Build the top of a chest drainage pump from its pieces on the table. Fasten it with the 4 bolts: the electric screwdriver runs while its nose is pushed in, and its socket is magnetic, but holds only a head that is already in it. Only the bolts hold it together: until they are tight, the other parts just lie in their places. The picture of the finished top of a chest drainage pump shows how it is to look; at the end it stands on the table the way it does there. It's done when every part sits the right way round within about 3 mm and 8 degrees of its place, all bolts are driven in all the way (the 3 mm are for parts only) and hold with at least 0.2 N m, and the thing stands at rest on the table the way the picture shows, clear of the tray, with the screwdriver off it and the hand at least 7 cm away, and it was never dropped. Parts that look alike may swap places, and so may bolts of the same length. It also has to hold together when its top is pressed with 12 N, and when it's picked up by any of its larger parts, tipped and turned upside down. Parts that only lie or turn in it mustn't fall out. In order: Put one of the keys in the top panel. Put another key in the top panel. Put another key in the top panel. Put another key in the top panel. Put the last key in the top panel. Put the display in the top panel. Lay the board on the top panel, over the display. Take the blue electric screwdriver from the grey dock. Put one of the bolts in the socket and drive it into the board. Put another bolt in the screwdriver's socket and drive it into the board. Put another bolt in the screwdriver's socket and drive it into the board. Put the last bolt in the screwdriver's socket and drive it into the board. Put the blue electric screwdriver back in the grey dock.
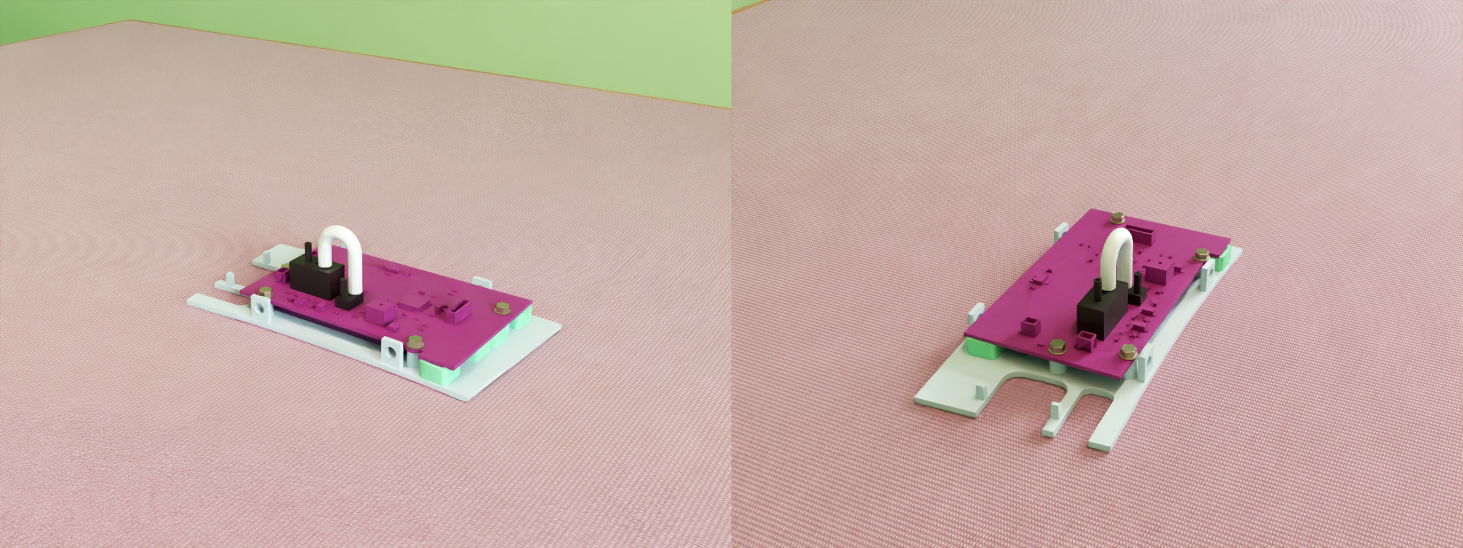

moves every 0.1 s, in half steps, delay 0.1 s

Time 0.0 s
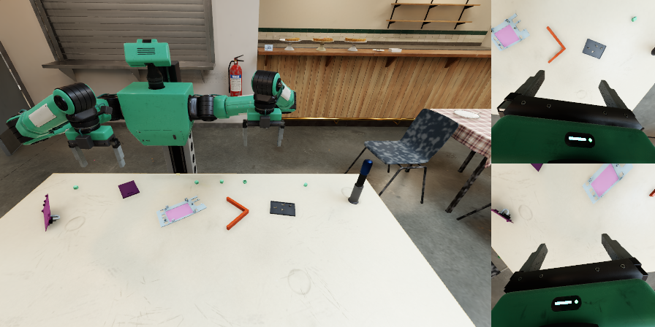C534 R388605399499600500600501501110e311588434 L517600428500600500600500501110e547586506

R498498502 L498498502
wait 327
R496494502 L496492502
R496482502 L496480502e500482496
R498466502 L498464502e500466498
R498452504e502456500 L498452504e500452498
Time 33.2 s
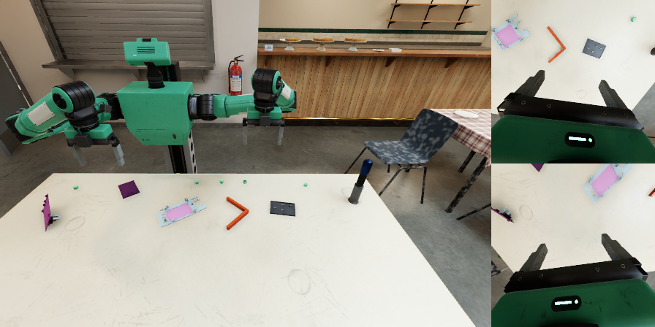C534 R388602399499600500600501501110e311587434 L517598428500600500600500501110e547585506

R498446504e504450500 L498444504e500446498
R498438502e502440500 L496436502e500436496
R498432502e502432498 L496430500e500430496
R496430502e502432498 L496428502e502428496
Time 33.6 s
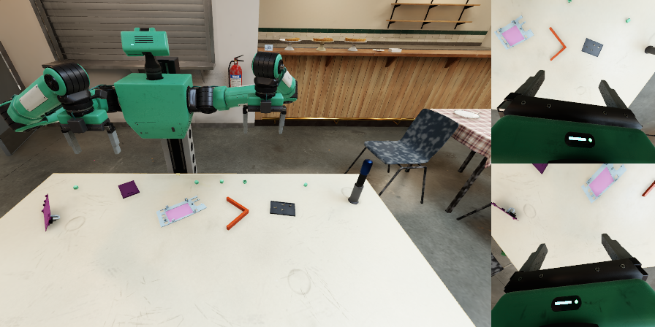C534 R388590399499600500600501501110e311576434 L517586428500600500600500501110e547573506

R496428502e502432496 L498430502e504430496
R498434502e501436494 L498434502e506434495
R498442502e501444492 L498442502e508440495
R498454502e499456490 L498452502e507450493
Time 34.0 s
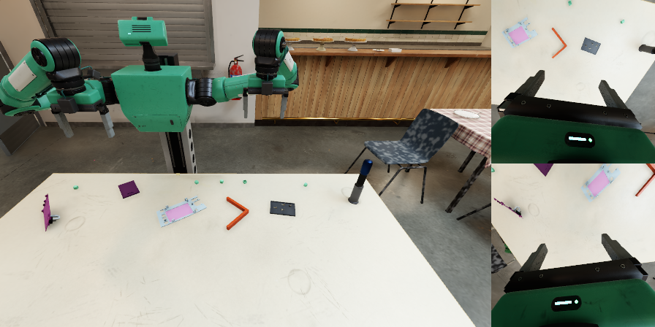C534 R388576399499600500600501501110e311562435 L517572428500600500600500501110e546559507

R498466502e499468490 L496464502e509464493
R498480502 L496480502e507478493
hold
hold
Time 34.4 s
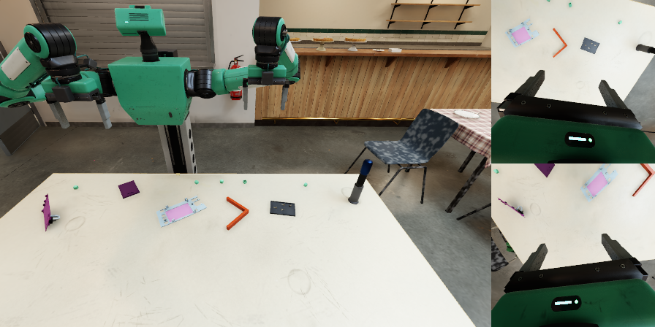C534 R388570399499600500600501501110e311554435 L517566428500600500600500501110e547552506

hold
hold
hold
hold
hold
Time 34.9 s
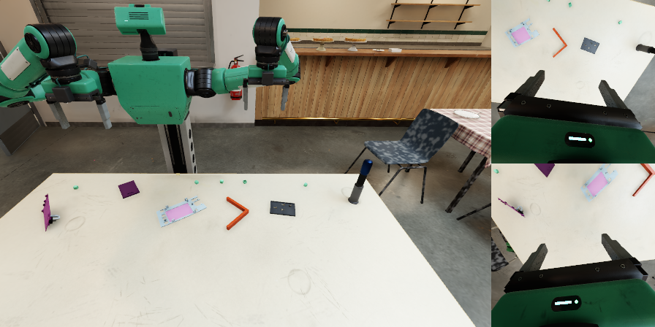C534 R388571399499600500600501501110e310554435 L517567428500600500600500501110e547552507

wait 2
B499502500
B494510500
B486522500
B479533499
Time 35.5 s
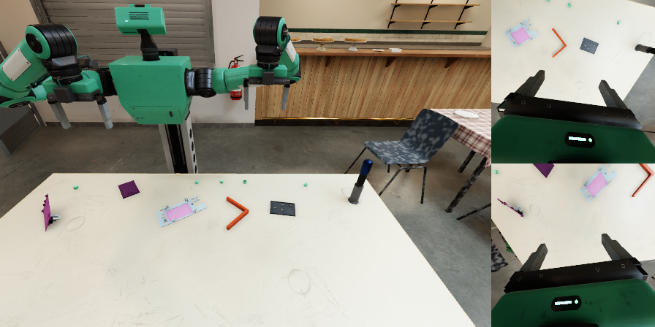C534 R389571400500600501600500501110e312554436 L518566429500600501600500501110e548552507

B473543499
B469549500
B468552500
B470550499
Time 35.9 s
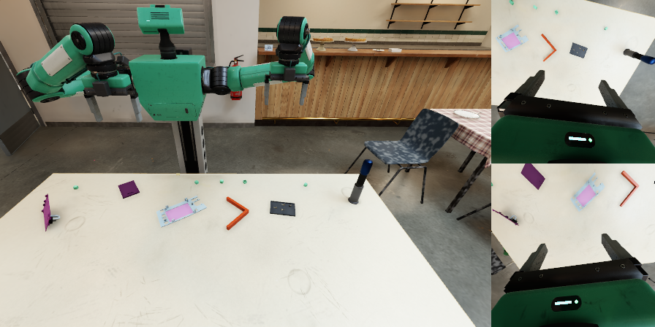C534 R409570413499600500600501501110e328553447 L538566442500600500600500501110e565552518

B472545499
B478535499
B485524500
B493512500
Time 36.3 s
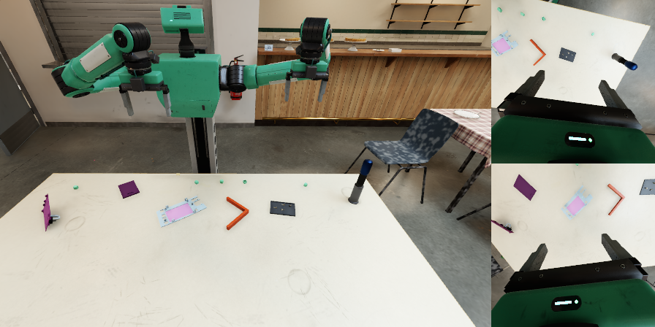C534 R426570424499600500600501501110e346554458 L555567452500600500600500501110e583552529

hold
hold
hold
hold
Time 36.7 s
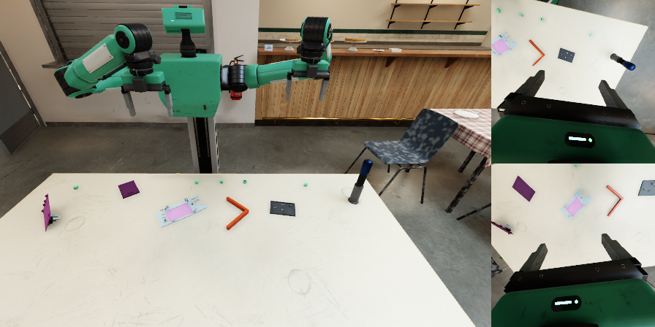C534 R426571423500600501600500501110e349554460 L555566452500600501600500501110e586551530

hold
hold
hold
hold
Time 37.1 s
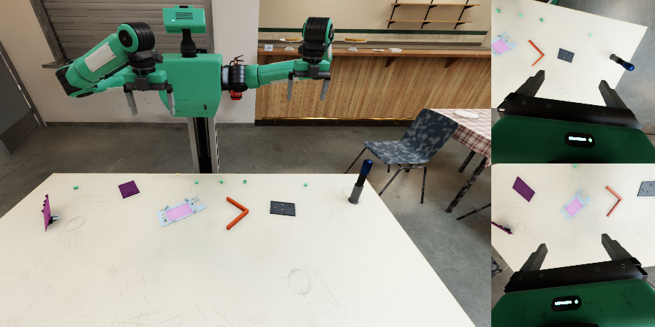C534 R427571424499600500600501501110e350554460 L556567453500600500600500501110e586552531

hold
hold
hold
hold
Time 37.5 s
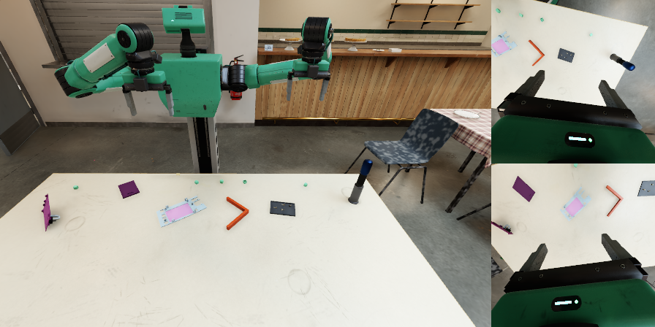C534 R427571424499600500600501501110e349554460 L556567452500600500600500501110e586552531

hold
hold
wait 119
L496498502500500500495
L492504501
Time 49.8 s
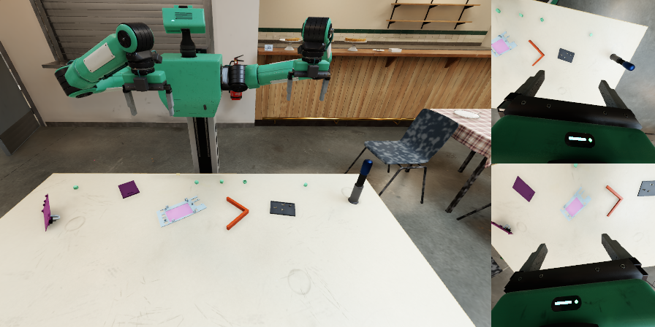C534 R427571424499600500600501501110e349554460 L556566452500600500600500501110e586552531

L486514498500502500484
L473530491498504500500
L460544486498504500480
L447562480498506500500
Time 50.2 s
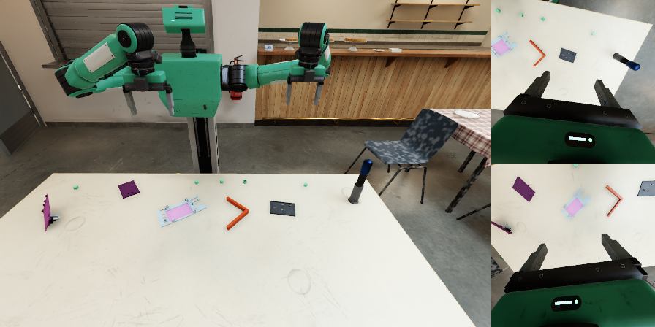C534 R427571424499600500600501501110e349554460 L552571451500600500600500499080e586553530

L439576475500508500480
L437582475498508500500
L437578481498506500480e491504473
L438576485496508500500
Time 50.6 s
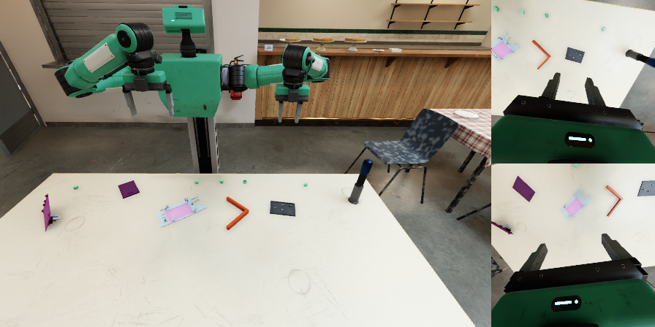C534 R427571424499600500600501501110e349554460 L542585446500600500600500495050e585555526

L436574485496508502500
L437576493496508502500
L436576501494508503500
L437576513490508503500e496514486
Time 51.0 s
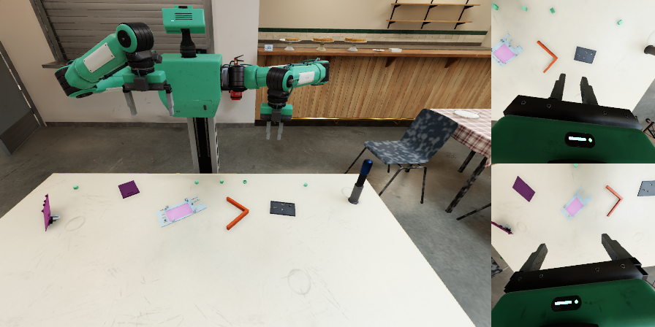C534 R427571424499600500600501501110e349554460 L527604443499600497599500489030e583556520

L438574521488508503503
L436574525488508503500
L435582527490508503494
L434582525488506503500
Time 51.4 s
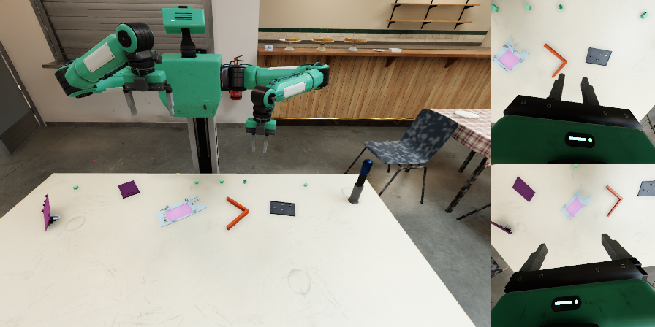C534 R427571424499600500600501501110e349554460 L514620447497599490598501483033e583560518

L436580525488506503500e491518477
L439574529486508504500
L444568535485508506500
L443564545481508506500
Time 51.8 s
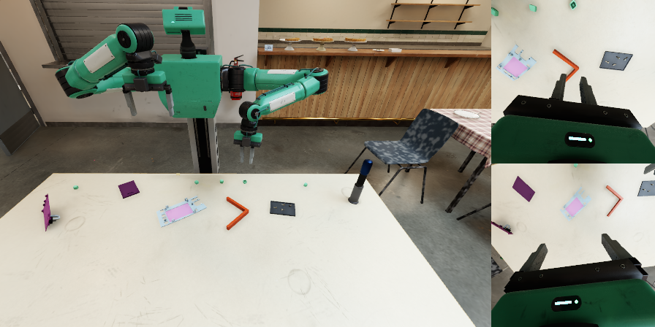C534 R427571424499600500600501501110e350554460 L502637452494598481597502478027e581564513

L444562555479506506500
L443560563477506507500
L443558563476506505500
L443560563476506505500e485548472
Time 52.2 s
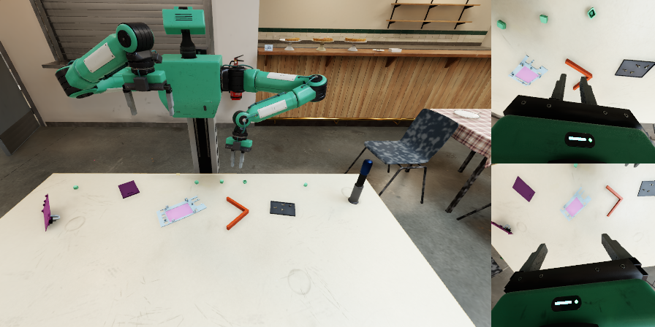C534 R427571424499600500600501501110e350554460 L490650463489594467596502473027e581571512

L444562561478506504500
L448562558479506506500
L454564555479506506500
L463558544480504504500
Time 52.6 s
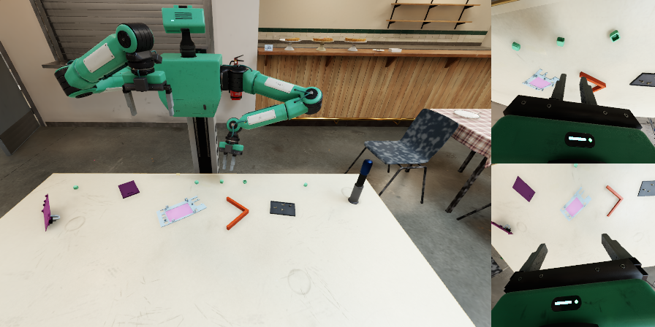C534 R427571424499600500600501501110e349554460 L479664475484587454595501469027e577584505

L472550533484504502500e476560483
L480536518490502501500
L487522508
L492510503
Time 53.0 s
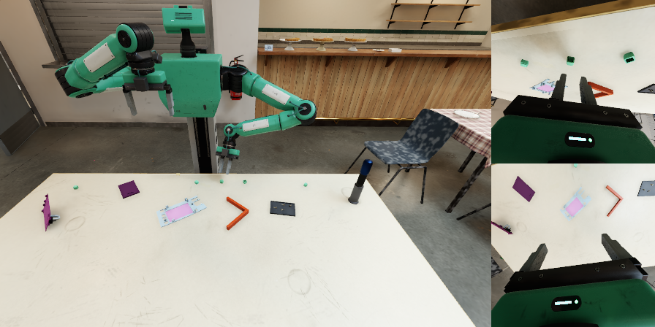C534 R427571424499600500600501501110e350554460 L474673481482582446594499467027e572597502

hold
hold
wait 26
L498500502
L496506502
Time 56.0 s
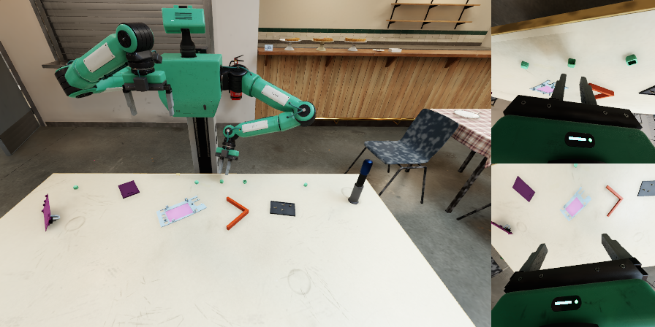C534 R427571424499600500600501501110e350554460 L474674481482582446594500467027e571599502

L496514502500498500500
L494524505500496500500
L493532507500494500500
L492534505
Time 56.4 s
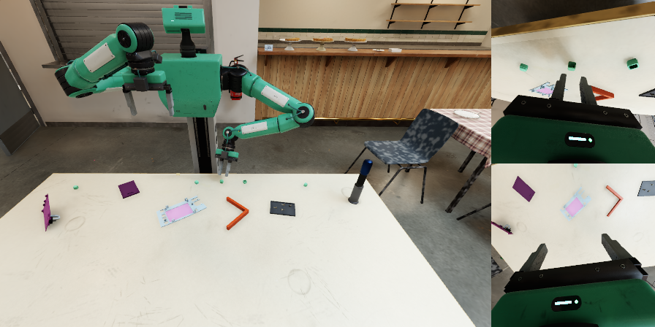C534 R427571424499600500600501501110e350554460 L473678482482582446595500468027e570601501

L492530503500496500500e485520492
L494524501
L494520501500498500500
L496512500
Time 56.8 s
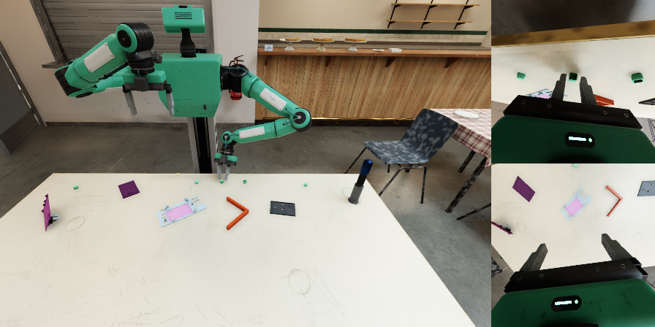C534 R427571424499600500600501501110e350553460 L472684482484582445596500471027e567606500

L498506502
hold
hold
L498500502500500500472
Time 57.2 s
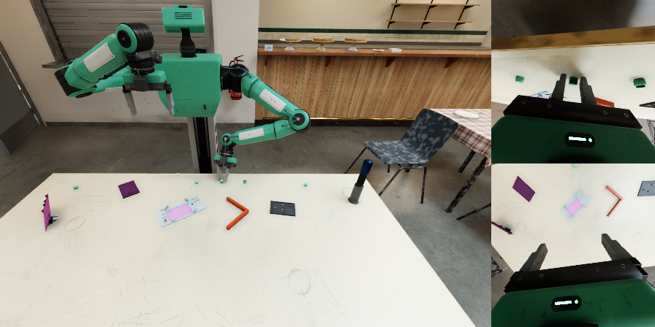C534 R427571424499600500600501501110e350553460 L472686482484582445596500472027e566608500

hold
hold
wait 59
R494502503 L498496502
R486512502e486502502 L498484502
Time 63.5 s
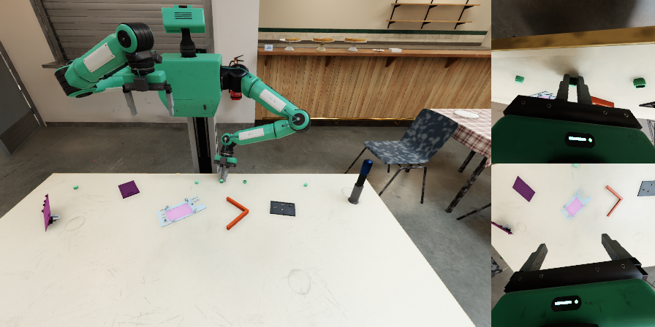C534 R427571424499600500600501501110e350553460 L472686482484582445596500472016e566608500

R474524501e469496508 L498472498498502496500
R456536501e449488514 L495464494497506492500
R442548501e432484522 L491466491497510488500
R429558498e423478529 L488470485496514482500
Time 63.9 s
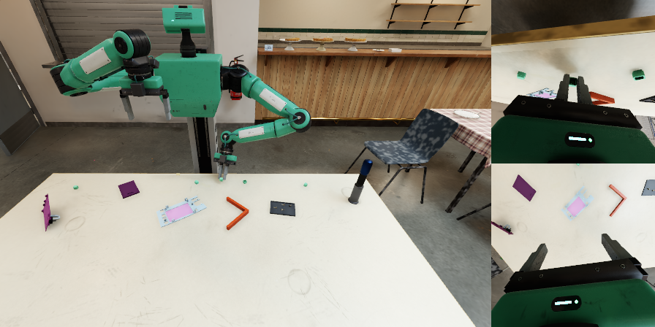C534 R422576424499600500600501501110e343553462 L472682481485582445595498470016e566606499

R423568499e423488531 L486482481495520476500e466482451
R423572499 L485490477495522472500
R425572498 L485496476493524471500
R427570498 L487498475495524470500
